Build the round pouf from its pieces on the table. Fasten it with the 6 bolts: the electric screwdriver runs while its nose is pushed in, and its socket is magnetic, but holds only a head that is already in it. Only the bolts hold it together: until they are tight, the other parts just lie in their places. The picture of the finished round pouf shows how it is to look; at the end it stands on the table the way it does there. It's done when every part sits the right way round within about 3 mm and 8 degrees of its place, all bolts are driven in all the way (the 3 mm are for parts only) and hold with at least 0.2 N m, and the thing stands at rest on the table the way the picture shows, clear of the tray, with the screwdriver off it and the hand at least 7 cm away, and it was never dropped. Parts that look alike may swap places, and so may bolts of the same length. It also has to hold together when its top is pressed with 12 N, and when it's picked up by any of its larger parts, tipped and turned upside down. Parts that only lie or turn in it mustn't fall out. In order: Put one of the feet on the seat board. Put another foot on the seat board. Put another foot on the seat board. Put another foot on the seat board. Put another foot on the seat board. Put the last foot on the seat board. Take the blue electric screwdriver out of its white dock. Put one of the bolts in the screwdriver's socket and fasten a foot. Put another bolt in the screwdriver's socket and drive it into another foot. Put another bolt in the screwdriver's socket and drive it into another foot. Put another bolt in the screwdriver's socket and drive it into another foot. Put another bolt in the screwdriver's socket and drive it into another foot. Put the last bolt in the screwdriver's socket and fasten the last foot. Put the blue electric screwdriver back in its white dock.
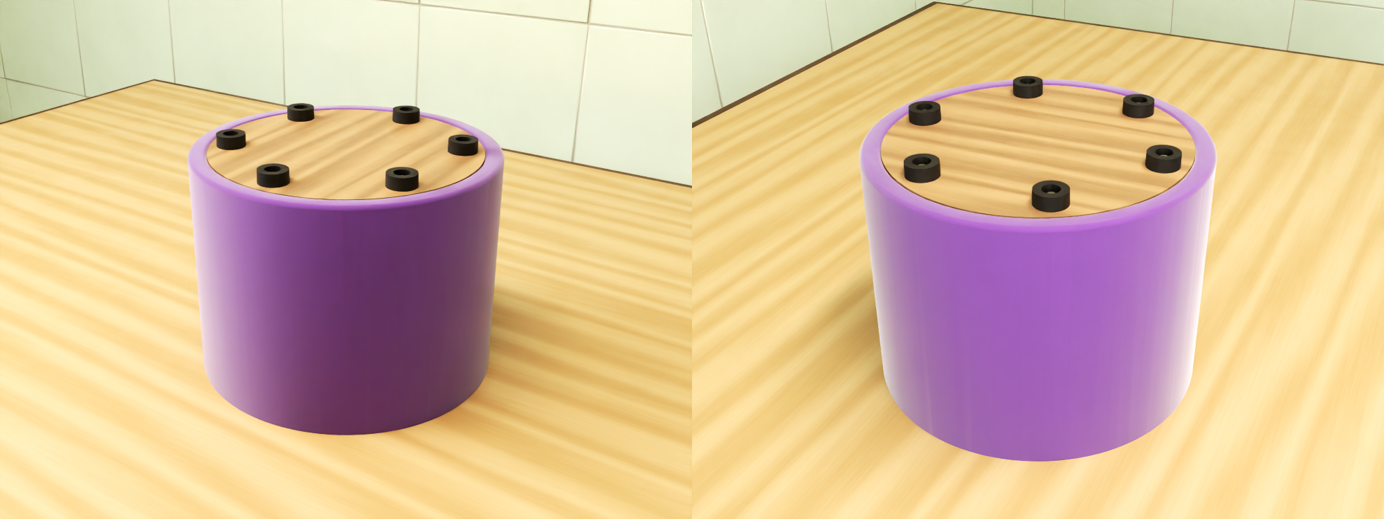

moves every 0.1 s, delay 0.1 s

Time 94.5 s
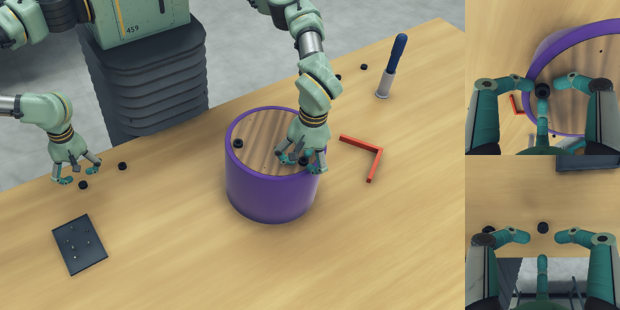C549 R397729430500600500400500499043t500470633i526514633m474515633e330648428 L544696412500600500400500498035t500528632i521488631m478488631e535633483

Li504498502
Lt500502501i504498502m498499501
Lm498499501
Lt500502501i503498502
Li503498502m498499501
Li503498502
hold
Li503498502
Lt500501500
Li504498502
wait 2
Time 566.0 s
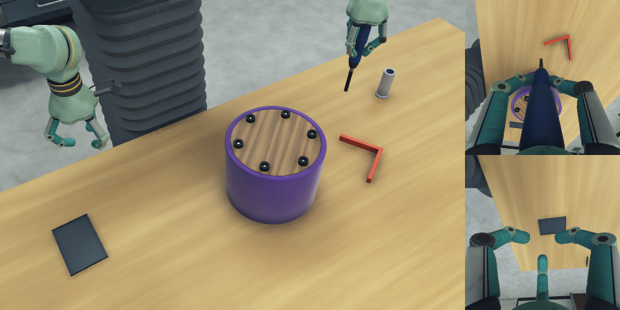C549 R422671407500600500492500400044t500470633i526515633m474515632e353600415 L581657473500600499597500476022t500519647i519488647m487493646e571595544

L535511541
L535511541
L536512541500500499500
L536513542
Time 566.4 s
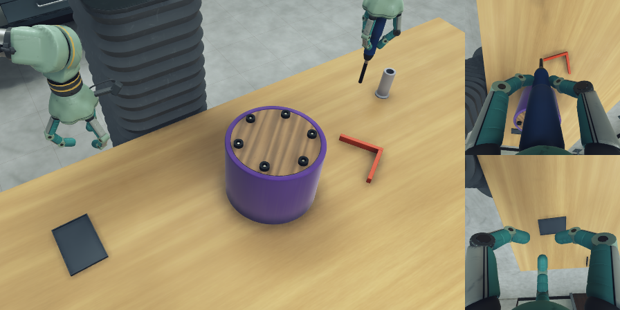C549 R423671407500600500492500400044t500470633i526515633m474515632e353600415 L592661486500600499597500475022t500519647i519488647m487493646e572598555

L537512541
L537511541
L537509541500500499500
L537509541
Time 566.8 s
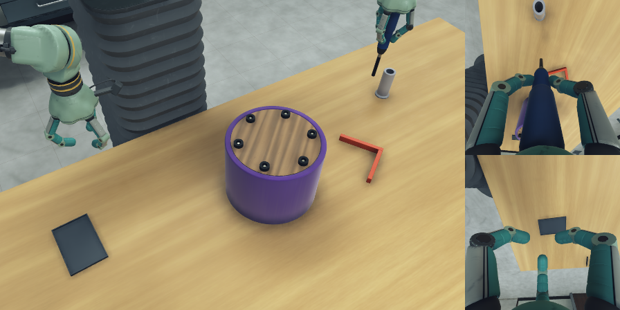C549 R423671407500600500492500400044t500470633i526515633m474515632e353600415 L608667502500600499597499475022t500519647i519488647m487493646e572601563

L536509541
L535509540
L532510536
L527512531500500499500
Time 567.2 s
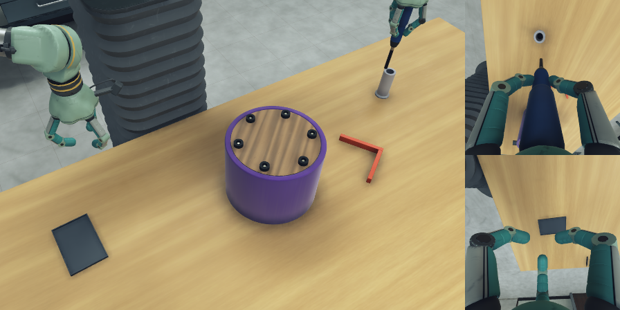C549 R423671407500600500492500400044t500470633i526515633m474515632e353600415 L621672516501600499597499475022t500519647i519488647m487493646e571603567

L519514523i469521477
L511514516m528515478
L503512509500500499500
L499508504
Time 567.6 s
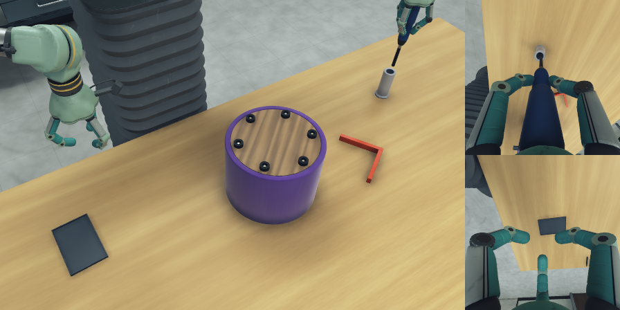C549 R423671407500600500492500400044t500470633i526515633m474515632e353600415 L630677525501600499597499475022t500519647i519488647m487493646e572606566

L498503502
hold
hold
hold
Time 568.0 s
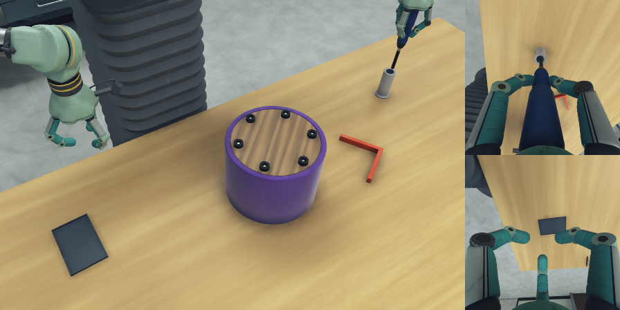C549 R423671407500600500492500400044t500470633i526515633m474515632e353600415 L630680526502600499597498475022t500519647i519488647m487493646e571607566

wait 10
L497499500
L497501501
L496505501t501474485e501501495
L496510502t501474485
L496515501t501474485
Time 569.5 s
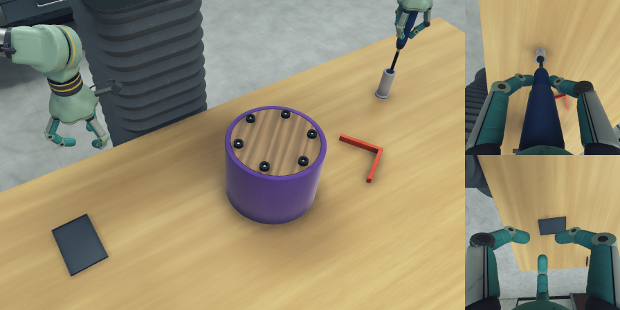C549 R423671407500600500492500400044t500470633i526515633m474515632e353600415 L630682526501600499597498475022t500519647i519488647m487493646e571608566

L497520501499500500500t501474485
L498522500t501474485
L498524499t501474485
L498525499500500500500t501474485
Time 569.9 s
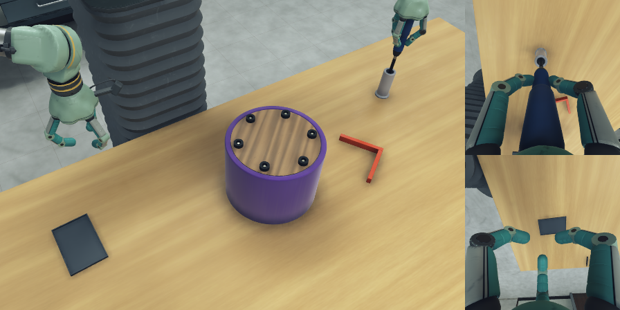C549 R423671407500600500492500400044t500470633i526515633m474515632e353600415 L629688526501600498597498475022t500519647i519488647m487493646e571610565

L498524500t501474485
L498521500t501474485
L498517501t501474485
L497512501t501474485
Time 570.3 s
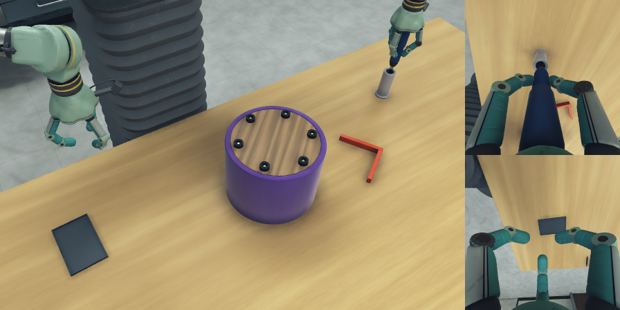C549 R423671407500600500492500400044t500470633i526515633m474515632e353600415 L630699526501600498597499475022t500519647i519488647m487493646e571616561

L498507502t501474485
L498503502t501474485
hold
Lt501474485
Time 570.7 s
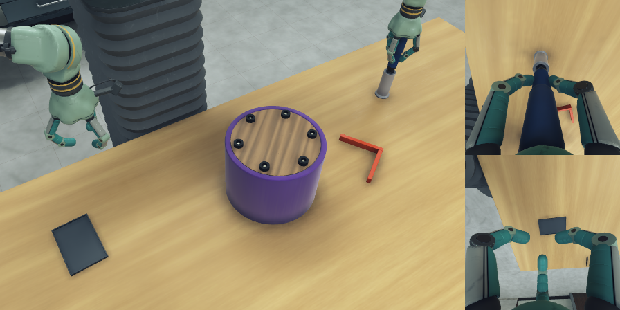C549 R423671407500600500492500400044t500470633i526515633m474515632e353600415 L629703526501600498597499475022t500519647i519488647m487493646e571618560

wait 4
L498498500
L498499500
L498500500
L498501501
